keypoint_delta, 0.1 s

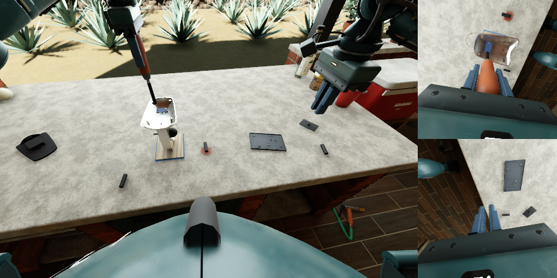R 278 236 332, 0 100 0, -8 0 100, 9. L -194 174 476, 2 100 1, 13 0 -99, 34. Base. Camera 523, 0 73 68, 100 0 0

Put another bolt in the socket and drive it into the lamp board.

R500500500499500504500500495 L500505500496500534504500466
